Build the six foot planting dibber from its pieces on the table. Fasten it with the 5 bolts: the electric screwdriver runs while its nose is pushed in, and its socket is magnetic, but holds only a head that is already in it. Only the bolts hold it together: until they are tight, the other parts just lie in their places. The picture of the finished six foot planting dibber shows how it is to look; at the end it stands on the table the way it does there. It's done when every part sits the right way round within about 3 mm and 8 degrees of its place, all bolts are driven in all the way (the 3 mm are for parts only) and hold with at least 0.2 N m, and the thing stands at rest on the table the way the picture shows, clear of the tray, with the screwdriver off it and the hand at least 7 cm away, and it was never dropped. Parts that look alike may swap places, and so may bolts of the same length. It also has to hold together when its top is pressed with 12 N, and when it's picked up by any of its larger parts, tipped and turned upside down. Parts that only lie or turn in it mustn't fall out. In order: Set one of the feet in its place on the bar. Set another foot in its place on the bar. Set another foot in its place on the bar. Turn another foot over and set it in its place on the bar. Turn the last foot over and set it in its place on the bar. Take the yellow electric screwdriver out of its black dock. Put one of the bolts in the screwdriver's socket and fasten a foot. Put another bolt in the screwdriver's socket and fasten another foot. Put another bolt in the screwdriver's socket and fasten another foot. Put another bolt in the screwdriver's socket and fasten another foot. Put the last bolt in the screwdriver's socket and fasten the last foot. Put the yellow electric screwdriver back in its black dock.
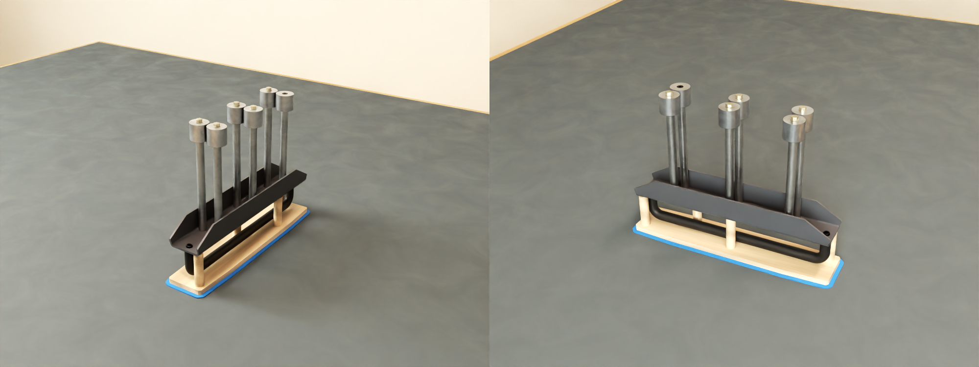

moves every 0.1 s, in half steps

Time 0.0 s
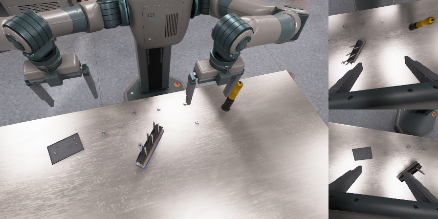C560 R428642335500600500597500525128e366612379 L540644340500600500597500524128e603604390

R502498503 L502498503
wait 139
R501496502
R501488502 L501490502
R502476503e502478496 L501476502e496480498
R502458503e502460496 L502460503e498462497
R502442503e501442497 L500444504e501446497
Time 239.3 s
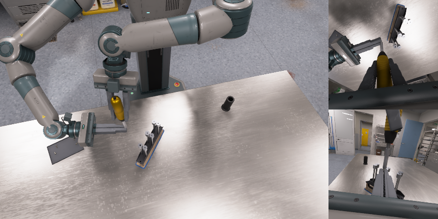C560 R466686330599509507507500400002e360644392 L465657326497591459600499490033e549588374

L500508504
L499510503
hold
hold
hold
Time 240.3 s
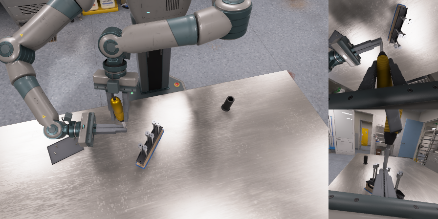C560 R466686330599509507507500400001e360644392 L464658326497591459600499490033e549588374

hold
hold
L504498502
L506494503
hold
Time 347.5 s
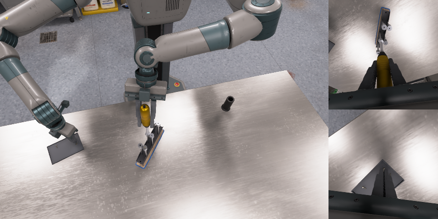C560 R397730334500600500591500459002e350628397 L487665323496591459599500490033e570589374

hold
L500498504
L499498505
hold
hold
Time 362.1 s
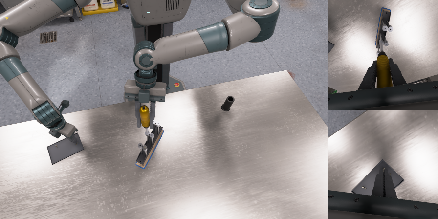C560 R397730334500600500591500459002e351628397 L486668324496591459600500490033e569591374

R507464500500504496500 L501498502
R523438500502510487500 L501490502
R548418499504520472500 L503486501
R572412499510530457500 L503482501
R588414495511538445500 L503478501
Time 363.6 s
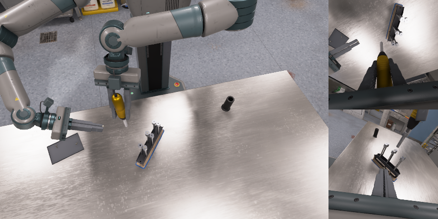C560 R444688331591541507517478404002e349629400 L466652325497591459600499490033e551582375

R625474496544516444500
R617486494538510454500
R597492496530506464500
R573496498520504474500
R549498501513504483500
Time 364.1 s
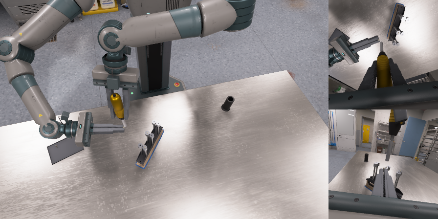C560 R465686329599511507508498400002e358644393 L465652325496591459600500490033e550582375

R526498501 L500496504
R513498502
hold
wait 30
L502496503
L503500505
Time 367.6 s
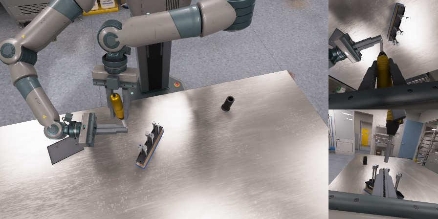C560 R467686329599509507507500400002e360647393 L465652325496591459599500490033e550582375

L504504507
L507508508
L507508508
L506508506
L505508504
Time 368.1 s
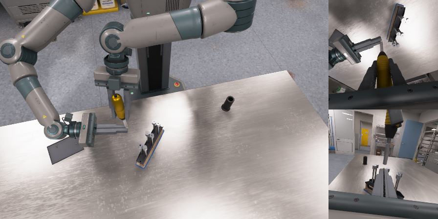C560 R467686329599509507507500400002e360647393 L466654325496591459599500490033e551583375

L502506503
L501506502
L502502503
L502502503
hold
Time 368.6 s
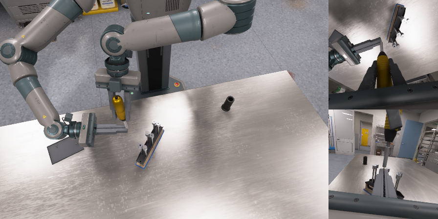C560 R467686329599509507507500400002e360647393 L466656325496591459599500490033e551584375

L502500503
L502500503
L502500503
L502500503
L502500503
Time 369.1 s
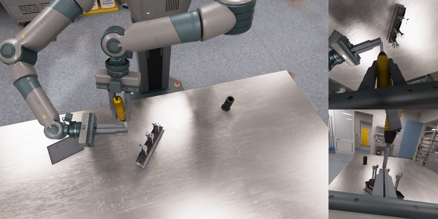C560 R467686329599509507507500400002e360647393 L466657325496591459599500490033e551585375

L502502503
L502502503
R502496503 L502496503
hold
hold
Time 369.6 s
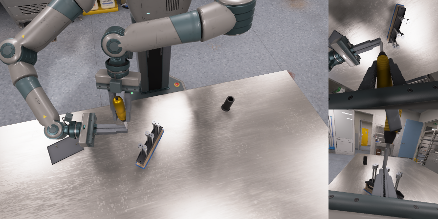C560 R467686329599509507507500400002e360647393 L466657325496591459599500490033e551585375

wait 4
L502498503
L502502503
L502506503
L501510502
R501494502
L501506502
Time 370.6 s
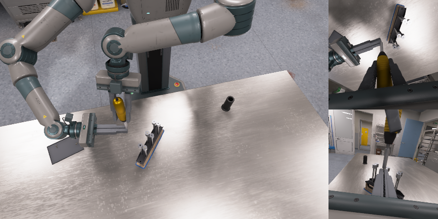C560 R467686329599509507507500400002e360647393 L466658325496591459600500490033e551586374

hold
hold
hold
L502502503
hold
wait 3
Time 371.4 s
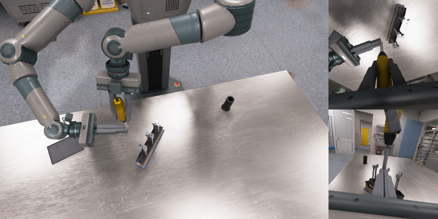C560 R467686329599509507507500400001e360646393 L466658325496591459600499490033e551586374

L502498503
L501494502
L501492502
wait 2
L502496503
hold
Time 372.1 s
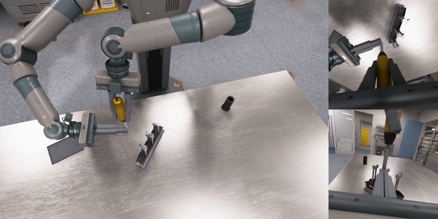C560 R467686329599509507507500400001e360647393 L466658325496591459599499490033e551585375

hold
hold
hold
hold
hold
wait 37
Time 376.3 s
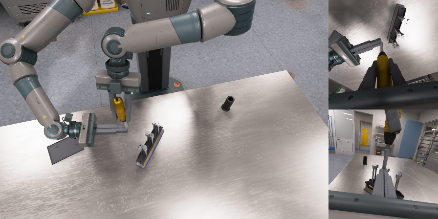C560 R467686329599509507507500400001e360647393 L466658325496591459599500490033e551585375

hold
hold
hold
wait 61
R502498503500500500514 L501494502
R502498503500500500513
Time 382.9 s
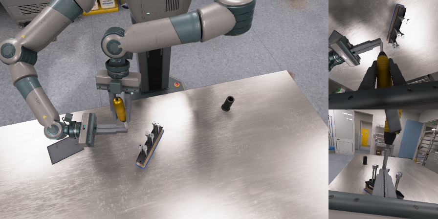C560 R467686329599509507507500400003e360647393 L466658325496591459600500490033e551585375

hold
L500494504
hold
R499496503 L500490504
R495496503 L502484503
R487496501 L502478503
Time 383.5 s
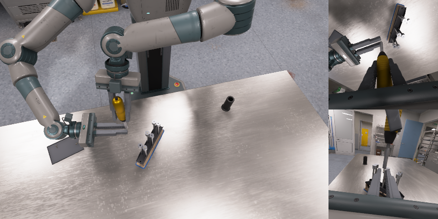C560 R467686329599509507507500400014e360647393 L466657325496591459599500490033e550585375

R474496499501500502500 L505474504
R456496500514502508500 L520478502
R437496503532504516500 L542486496
R419494504557510526500 L571498495
R408492506577514536500 L595504492
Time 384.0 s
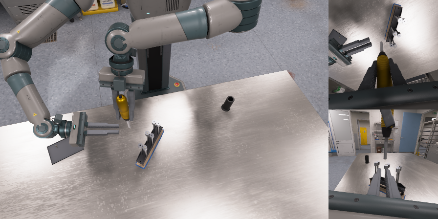C560 R457686329599515506504516401014e356640395 L471654324496591459600500490033e556583375

R405492505587520541500 L601512494
R406494507591526544500 L592514494
R412500505591532544500 L572516497
R418504507591538544500 L555514498
R426510509590544542500 L535510500
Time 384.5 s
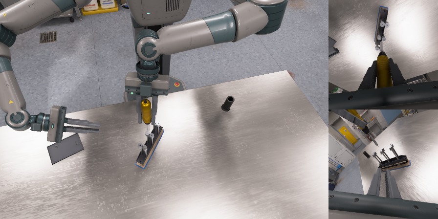C560 R437685330591540506474570433014e348625400 L489658323496591459599500490033e572585376

R433514509586548544500
R440518508584552543500
R442522504581556543500
R445524502578562542500
R446526499574566542520
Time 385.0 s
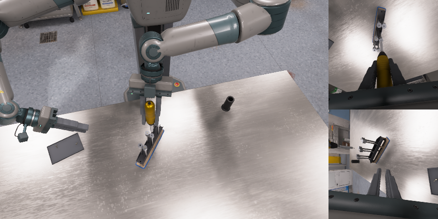C560 R424690331577563506437577500014e345618403 L491659322496591459600500490033e574585376

R450526497569570543500
R452528498565574543500
R453530495562578542500e505486488
R452532494558582543500
R450536490552584541500
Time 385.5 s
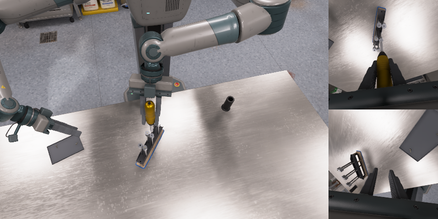C560 R413696329558582505437541566034e345614402 L491659322496591459600500490033e574585376

R448538491548586541500
R447542492542590540500
R447542492538592540500
R442544492533596541500
R438546490529596541500
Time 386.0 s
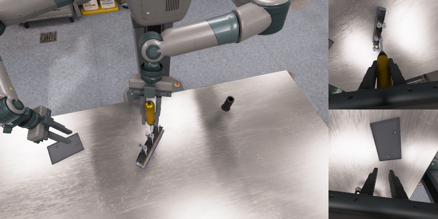C560 R402706327534594503488502599034e347614400 L491659322496591459600500490033e574585376

R428550489523598540500
R422554490518598538500
R420558491511594535500
R425558491505584532500
R444554491501564525500e516512476
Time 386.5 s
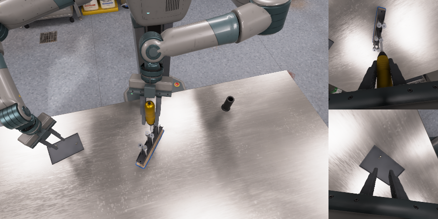C560 R386718324509600501555494584034e349617396 L491659322496591459600500490033e574585376

R462546495501544518500
R482528497500524512500
R494514501499512505500
R499502503
hold
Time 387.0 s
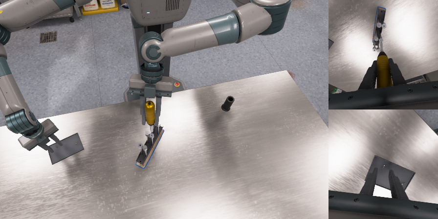C560 R381725323501600500571499570034e351618394 L491659322496591459599500490033e574585376

R502496503500500500500
hold
hold
R501496502
hold
hold
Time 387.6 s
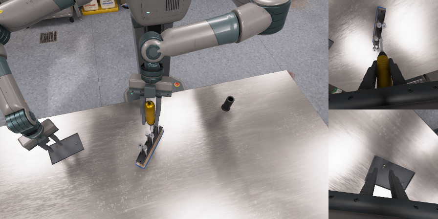C560 R381724323501600500571499570034e351618394 L491659322496591459600500490033e574585376

hold
hold
hold
hold
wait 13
R501498502500500500476
